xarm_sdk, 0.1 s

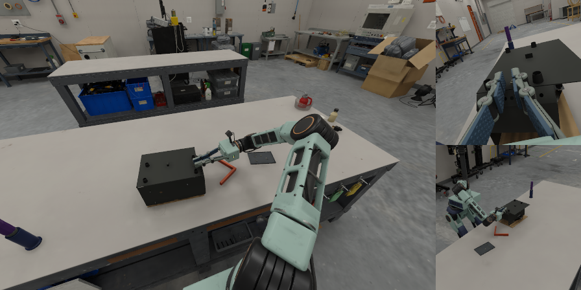R 502 28 169, -10 99 -8, 99 10 0, 14. Base. Camera 0 108 691, 72 -25 -65, -32 -95 0
arm.set_servo_cartesian([502.3, 27.7, 168.7, -179.0, -85.1, 94.7])
arm.set_gripper_position(87)
base.move(0.0, 0.0, 0.0)

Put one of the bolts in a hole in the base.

arm.set_servo_cartesian([502.2, 27.6, 165.5, -179.1, -85.1, 94.8])
base.move(0.0, 0.1, 0.0)
